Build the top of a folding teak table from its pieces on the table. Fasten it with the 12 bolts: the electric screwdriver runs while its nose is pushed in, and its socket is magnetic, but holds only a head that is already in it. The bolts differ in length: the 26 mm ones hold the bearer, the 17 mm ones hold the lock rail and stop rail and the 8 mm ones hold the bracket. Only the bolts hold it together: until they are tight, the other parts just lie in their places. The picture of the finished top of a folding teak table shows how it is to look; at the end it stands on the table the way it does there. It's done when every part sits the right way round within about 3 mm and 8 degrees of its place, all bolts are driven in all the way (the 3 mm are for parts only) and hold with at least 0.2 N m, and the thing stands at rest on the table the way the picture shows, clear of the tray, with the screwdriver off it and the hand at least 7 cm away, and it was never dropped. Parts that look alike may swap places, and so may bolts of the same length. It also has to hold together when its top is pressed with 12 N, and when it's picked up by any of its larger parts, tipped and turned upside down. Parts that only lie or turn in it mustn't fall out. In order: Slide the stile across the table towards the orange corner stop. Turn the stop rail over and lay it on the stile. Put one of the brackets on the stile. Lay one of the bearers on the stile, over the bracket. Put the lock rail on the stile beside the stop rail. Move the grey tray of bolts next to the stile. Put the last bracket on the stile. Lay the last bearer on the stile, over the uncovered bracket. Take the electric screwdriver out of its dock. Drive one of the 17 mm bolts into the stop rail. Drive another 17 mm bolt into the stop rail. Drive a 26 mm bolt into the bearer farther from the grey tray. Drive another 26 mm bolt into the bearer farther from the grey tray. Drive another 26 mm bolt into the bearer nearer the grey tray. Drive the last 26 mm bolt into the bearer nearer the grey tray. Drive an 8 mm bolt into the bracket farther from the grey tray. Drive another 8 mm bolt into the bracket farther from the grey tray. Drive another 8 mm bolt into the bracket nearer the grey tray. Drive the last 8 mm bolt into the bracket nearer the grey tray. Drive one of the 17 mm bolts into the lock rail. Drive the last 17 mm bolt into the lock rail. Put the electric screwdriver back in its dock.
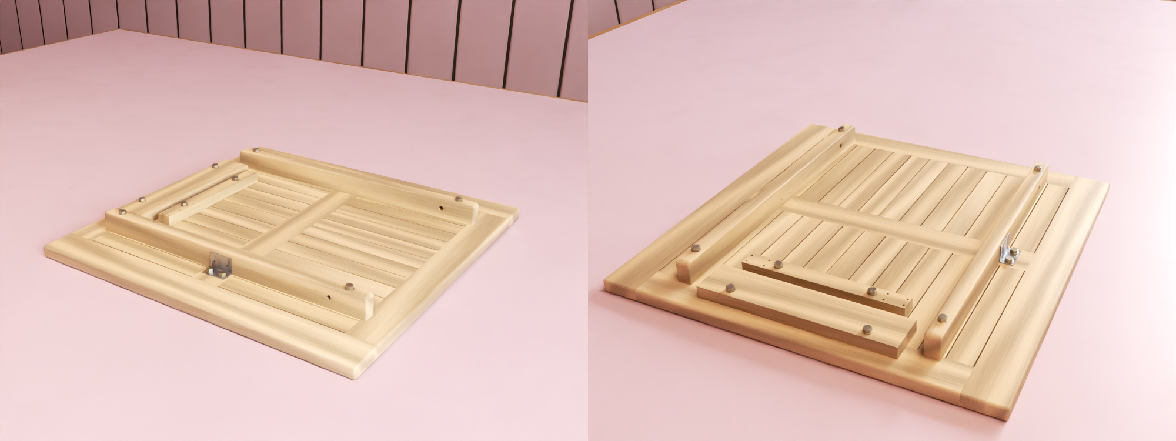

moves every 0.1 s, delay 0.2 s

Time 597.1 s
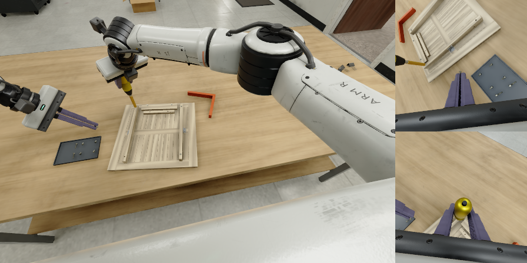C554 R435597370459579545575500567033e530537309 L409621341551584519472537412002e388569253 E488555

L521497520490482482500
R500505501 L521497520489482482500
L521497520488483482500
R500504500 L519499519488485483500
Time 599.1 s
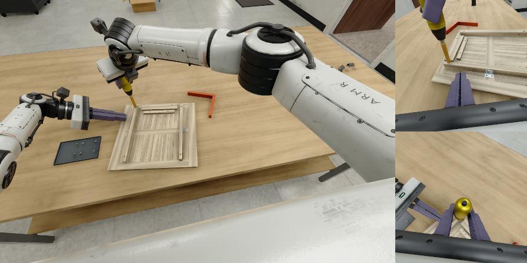C554 R435597370459579545574501567033e530537309 L428630358577556531537500407002e408566274 E488555

hold
hold
hold
hold
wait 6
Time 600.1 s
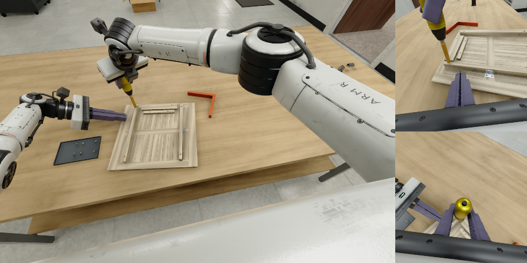C554 R435597370459579545574501567033e530537309 L428630358577556531537500407002e408566274 E488555

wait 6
R500505500
R500506500
hold
hold
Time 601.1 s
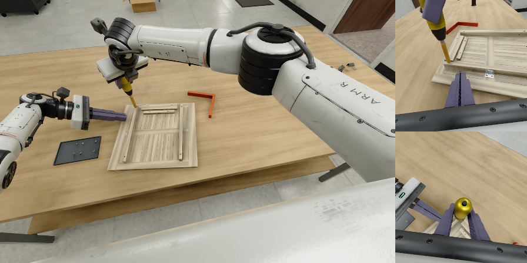C554 R435597370459579545575501567033e530537309 L428630358577556531537500407002e408566274 E488555

R501506500
hold
hold
R500506500
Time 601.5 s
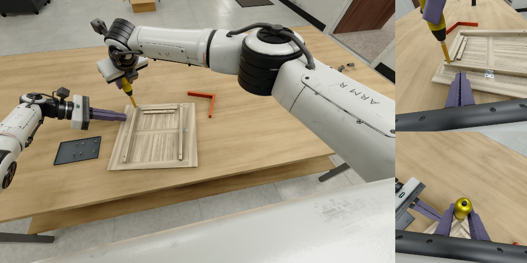C554 R435597370459579545574501567033e530537309 L428630358577556531537500407002e408566274 E488555

hold
R500506500
hold
R501507500
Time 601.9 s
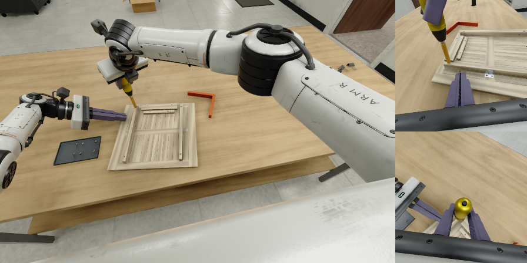C554 R435598370459579545574500567033e530537309 L428630358577556531537500407002e408566274 E488555

hold
hold
hold
hold
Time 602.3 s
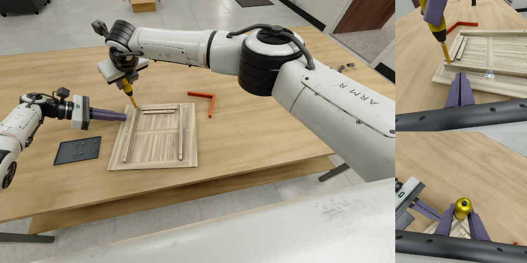C554 R435598370459579545574501567033e530538309 L428630358577556531537500407002e408566274 E488555

R500507500
hold
hold
hold
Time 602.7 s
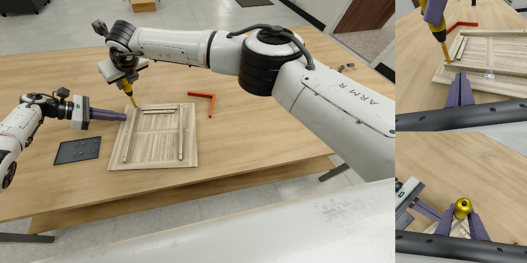C554 R435598371459579545574501567033e530538309 L428630358577556531537500407002e408566274 E488555

hold
R501507500
hold
hold
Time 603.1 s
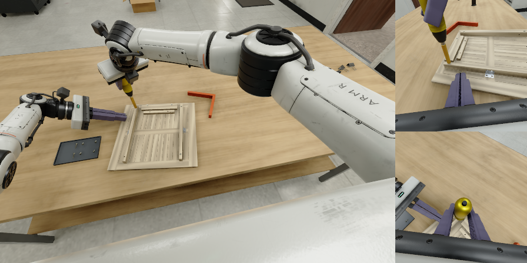C554 R435598371459579545574500567033e530538309 L428630358577556531537500407002e408566274 E488555

hold
hold
hold
R500507500
